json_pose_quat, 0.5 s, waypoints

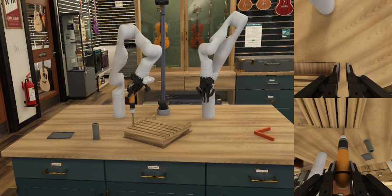R 417 -151 260, -28 -47 -84, 87 -50 -1, 31. L 296 294 195, 0 -1 -100, 50 87 -1, 14. Camera 2002 176 633, -96 -14 -24, -14 99 -4
{"right": {"position": [0.417, -0.151, 0.260], "rotation": [0.138, 0.829, 0.481, -0.248], "gripper": 0.031}, "left": {"position": [0.296, 0.294, 0.195], "rotation": [0.000, -0.259, -0.966, 0.005], "gripper": 0.014}}

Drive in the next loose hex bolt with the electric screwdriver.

{"right": {"position": [0.417, -0.151, 0.254], "rotation": [0.138, 0.830, 0.481, -0.248], "gripper": 0.022}}
